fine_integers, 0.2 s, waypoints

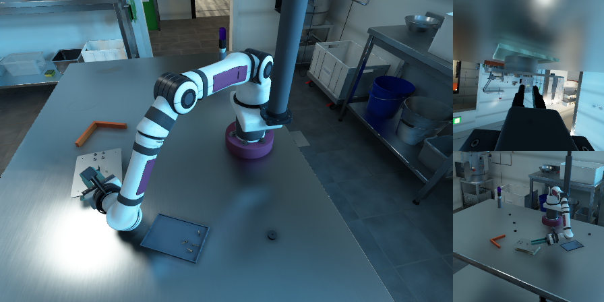R 500 118 71, 53 -82 -23, 83 55 -3, 16. Camera 218 646 588, -15 -72 -68, -98 20 0
49991,11820,7117,8624,16488,-7242,1592

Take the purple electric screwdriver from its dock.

49354,11054,7332,9061,16425,-7332,5591
